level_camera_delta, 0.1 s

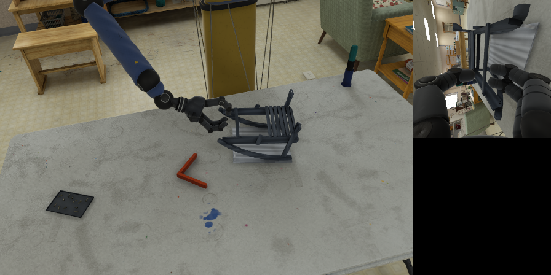R 26 890 1114, 93 36 -5, -36 93 2, 26, tips 0 -25 159, 15 24 160, -15 23 160. Base. Camera 1038, -5 66 75, 100 7 0

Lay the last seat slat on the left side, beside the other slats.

R503498499500499520501i500500500m500500500 B500500500
